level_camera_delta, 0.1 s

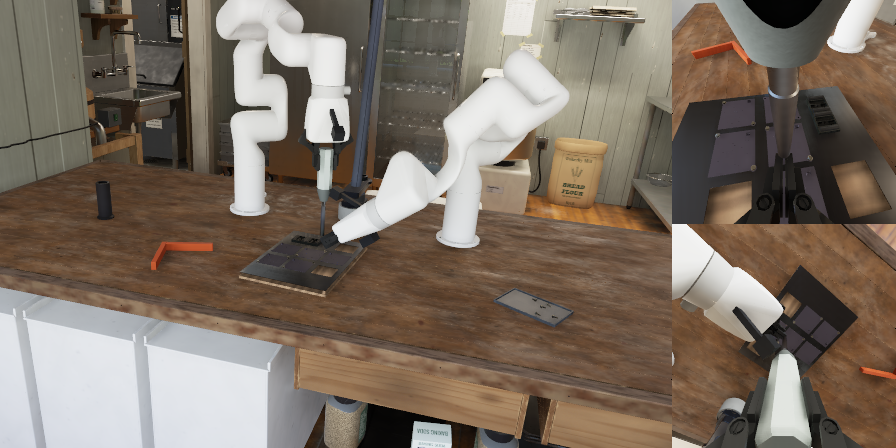R -9 329 1332, 1 100 1, -96 1 -29, 34. L 15 530 1319, -69 61 40, 50 0 87, 2. Camera 604, 2 35 94, 100 -5 0

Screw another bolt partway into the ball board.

R500499500500500500466 L500500500500500500515
